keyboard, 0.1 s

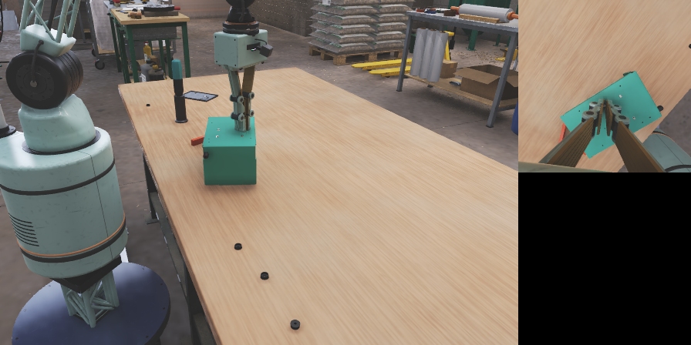R -45 395 1053, 0 100 1, -62 1 -79, 6. Base. Camera 538, 0 46 89, 100 0 0

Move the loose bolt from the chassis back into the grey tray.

-
